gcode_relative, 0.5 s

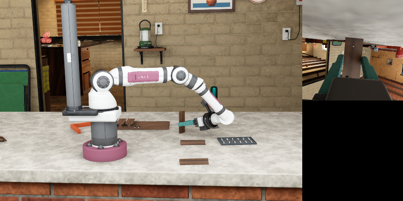R 327 -297 47, 61 75 -26, -77 64 0, 36. Camera -1460 -347 487, 98 11 -18, 11 -99 -2

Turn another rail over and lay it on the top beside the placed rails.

G91 G1 X5.4 Y8.7 Z22.9 A-0.4 B3.6 C-1.1 S31.4
